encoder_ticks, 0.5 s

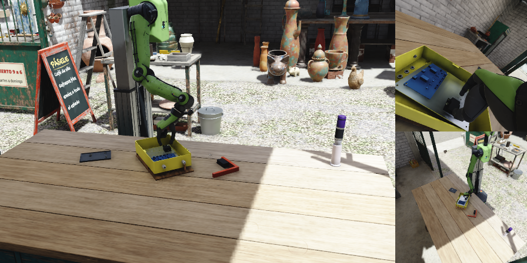R joints 12 31 61 -101 127, 341 -515 839, -2 -3 -100, -78 -63 3, 20, tips 15 22 124, 15 72 126, 6 43 74, -10 40 66. Torso joints 852. Base. Camera 1126 -2126 1590, -33 87 -37, 94 35 -3
2183,2406,2747,901,3494,20,15,22,124,15,72,126,6,43,74,-10,40,66,852,0,0,2048

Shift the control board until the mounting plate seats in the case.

2179,2410,2762,888,3497,21,15,22,124,15,72,125,6,43,74,-10,40,66,852,0,0,2048
